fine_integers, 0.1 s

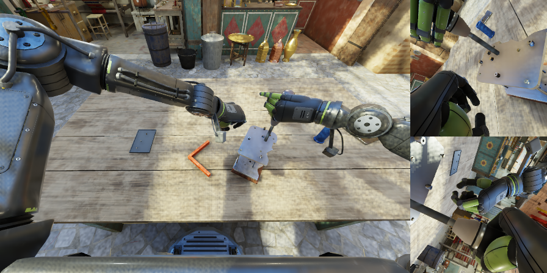R 486 -216 281, 93 16 -33, -18 98 -2, 0, tips 15 43 122, 21 49 125, 4 44 121, -12 47 122, -27 89 109. L 476 -98 177, 27 -3 -96, -30 95 -12, 4, tips 17 -33 107, 18 -61 108, 7 -43 74, -10 -40 66, -21 -39 60. Base. Head 0 50. Camera 99 -1 580, 64 0 -77, 0 -100 0
48592,-21630,28146,-1787,18961,1059,0,1506,4320,12206,2108,4947,12529,410,4437,12116,-1197,4717,12185,-2742,8913,10923,47555,-9764,17737,-4665,28336,-1129,442,1719,-3281,10664,1786,-6121,10827,654,-4325,7383,-975,-4038,6640,-2081,-3913,5983,0,0,0,8,8719

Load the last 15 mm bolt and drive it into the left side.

48415,-21654,27591,-1834,19240,1015,0,2289,6436,11301,1811,2277,11041,429,4336,12060,-1203,4735,12194,-2720,8923,10948,47567,-9779,17736,-4666,28334,-1128,443,1713,-3289,10663,1763,-6116,10826,650,-4343,7380,-979,-4046,6573,-2061,-3915,5996,-7,6,1,12,8719
